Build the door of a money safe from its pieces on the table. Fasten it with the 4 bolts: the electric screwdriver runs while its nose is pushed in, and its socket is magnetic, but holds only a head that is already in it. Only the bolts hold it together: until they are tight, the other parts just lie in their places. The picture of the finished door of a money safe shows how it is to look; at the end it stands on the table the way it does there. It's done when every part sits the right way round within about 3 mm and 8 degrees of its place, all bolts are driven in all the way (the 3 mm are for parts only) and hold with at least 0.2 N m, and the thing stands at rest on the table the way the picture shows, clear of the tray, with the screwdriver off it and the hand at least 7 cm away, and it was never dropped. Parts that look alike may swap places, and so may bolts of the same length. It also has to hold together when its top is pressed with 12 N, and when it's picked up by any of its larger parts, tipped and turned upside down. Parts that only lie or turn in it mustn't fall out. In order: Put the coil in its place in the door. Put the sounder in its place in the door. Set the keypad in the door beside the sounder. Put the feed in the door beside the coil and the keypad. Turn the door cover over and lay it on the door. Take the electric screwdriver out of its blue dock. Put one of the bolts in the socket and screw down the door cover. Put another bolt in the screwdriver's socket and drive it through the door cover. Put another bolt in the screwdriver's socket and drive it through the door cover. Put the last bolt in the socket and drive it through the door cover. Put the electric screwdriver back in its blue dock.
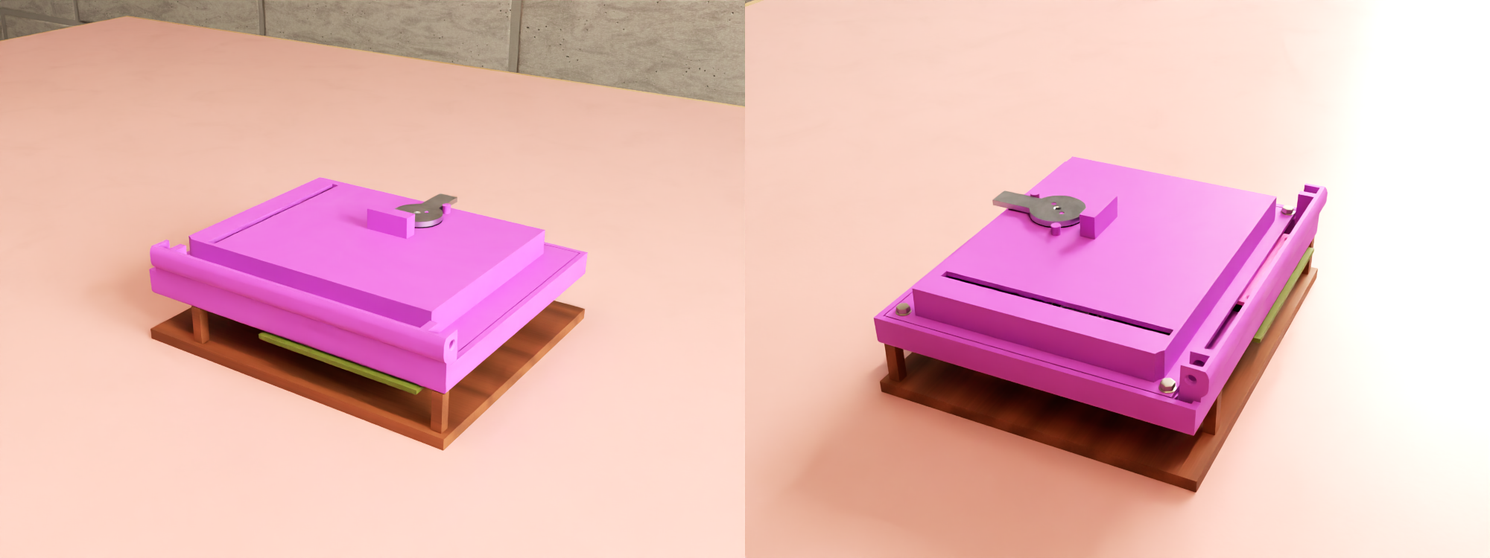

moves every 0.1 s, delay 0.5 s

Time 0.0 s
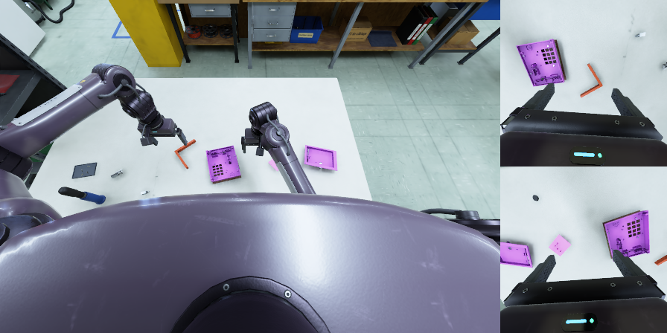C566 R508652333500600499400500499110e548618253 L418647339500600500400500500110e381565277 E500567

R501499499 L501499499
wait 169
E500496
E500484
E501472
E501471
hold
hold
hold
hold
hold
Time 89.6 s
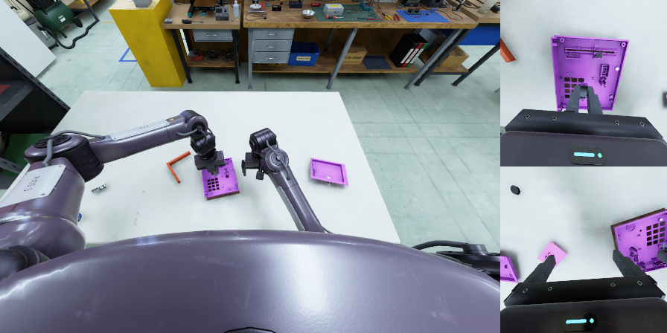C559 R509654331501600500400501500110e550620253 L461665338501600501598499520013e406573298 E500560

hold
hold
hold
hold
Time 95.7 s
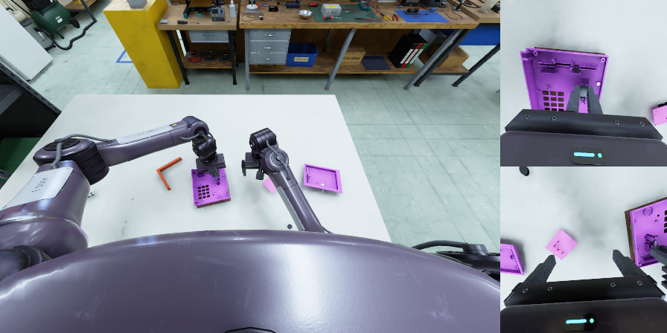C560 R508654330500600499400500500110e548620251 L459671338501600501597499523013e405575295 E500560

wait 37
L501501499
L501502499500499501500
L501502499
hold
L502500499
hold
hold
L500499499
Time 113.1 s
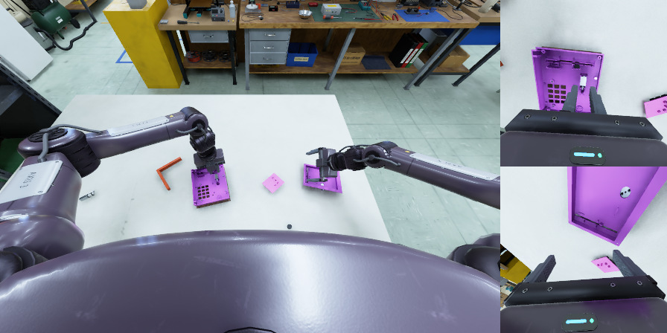C560 R571663338456585528498531405110e626559258 L459663338500600500597500524022e403570297 E500560

R512488468494504510500
R507490474495503508500e501498485
R504492481496503507500
R502493488498502505500
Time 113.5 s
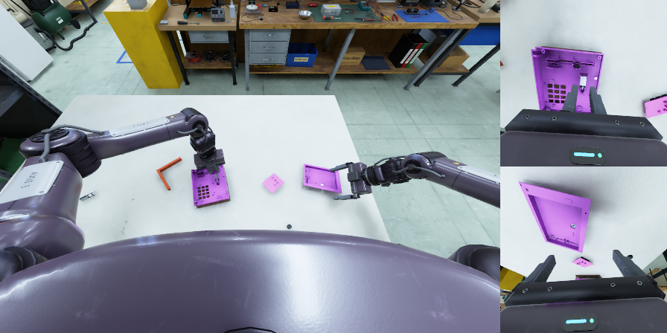C560 R588659317445582515492512401110e629552245 L459664338500600500597500524022e403570297 E500560

R501496493499501502500
hold
hold
hold
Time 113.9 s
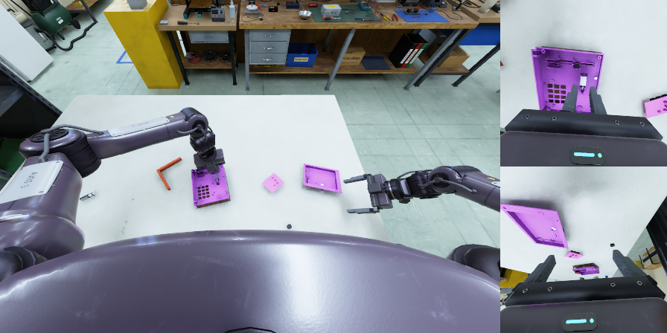C560 R593653304434575512484502401110e629548237 L459662338500600500597500524022e402569297 E500560

hold
hold
hold
hold
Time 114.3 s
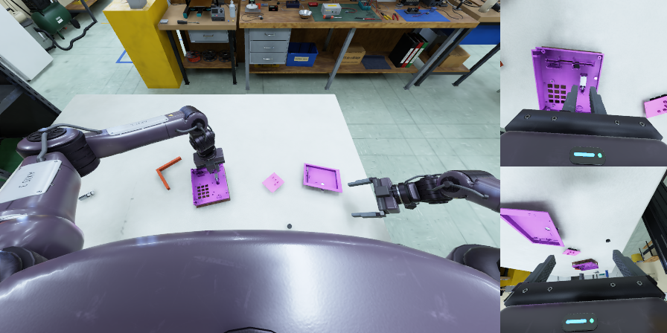C560 R594652302432573512483500402110e630547236 L459662338500600500597500524022e402569297 E500560

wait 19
B500501500
B499508500
B497519500
B494531500
B492542500
B491551500
B490557500
B489560500
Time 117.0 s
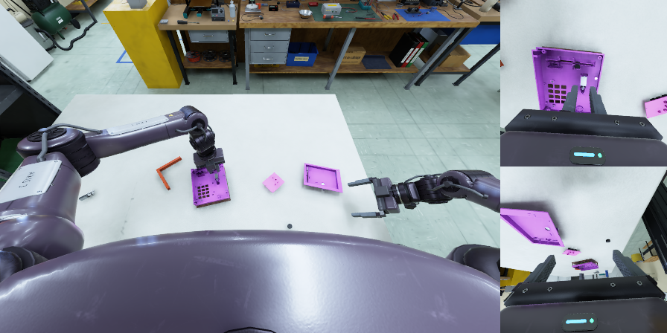C560 R593652302432572512483500402110e626547236 L458662338499600500597501524022e399569297 E500560

B489562500
B489561500
B490559500
B491554500
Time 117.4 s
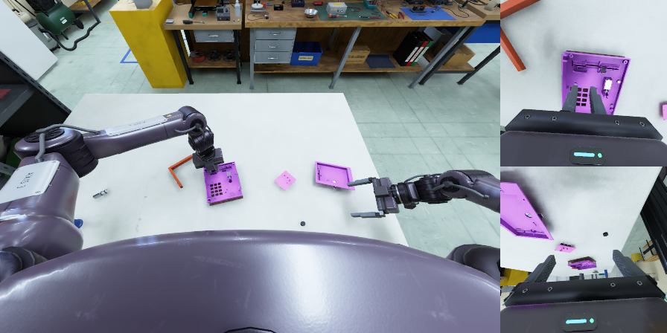C560 R593651302432573512483500402110e626547236 L458662338500600500597500524022e398569296 E500560

B492546500
B493537500
B495526500
B497514500
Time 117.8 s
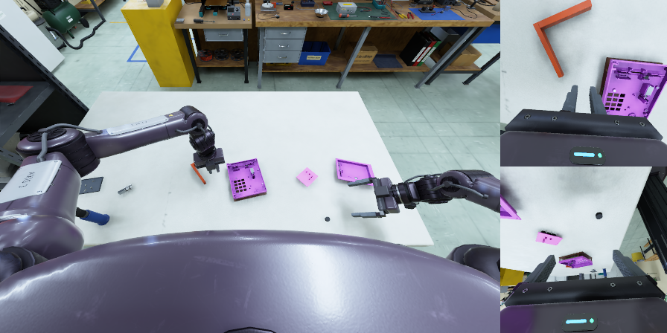C560 R594652302432573512483500402110e626547236 L459662338500600500597500524022e399569297 E500560

hold
hold
hold
hold
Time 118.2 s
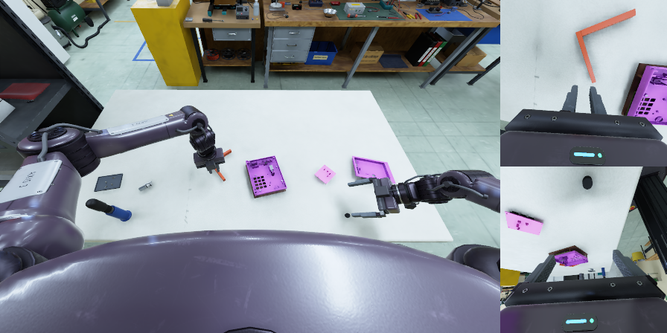C560 R595651302433573512483500402110e630547236 L460662338500600500597500524022e403569297 E500560

hold
hold
hold
hold
